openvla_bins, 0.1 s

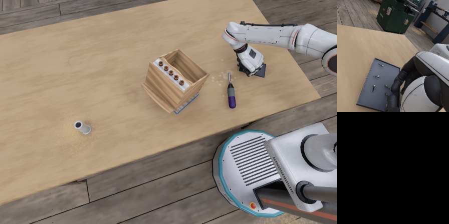R 455 -255 994, 12 25 96, 88 42 -22, 0, tips 25 52 154, 26 82 156, 9 62 105, -14 57 94, -30 55 85. Base. Camera 838, 3 -35 -94

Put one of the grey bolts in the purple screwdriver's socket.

128 129 129 128 128 128 0 128 128 128 128 128 128 128 128 128 128 128 128 128 128 128 128 128 128
